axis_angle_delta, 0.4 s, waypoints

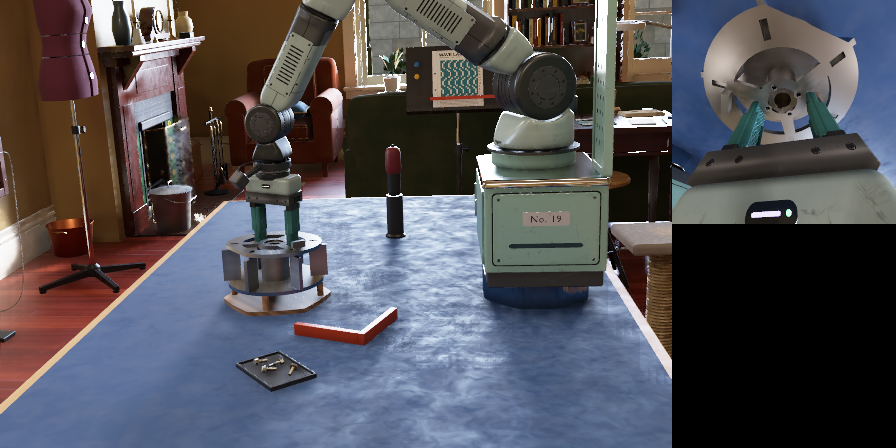R 478 12 115, 2 -3 -100, 93 -36 3, 60. Camera 162 1527 528, 13 -96 -25, -99 -12 -5

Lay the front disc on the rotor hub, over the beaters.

position: 0.1 -0.2 0.2; rotation: 0.91 0.40 0.11 0.3; gripper: 5.0
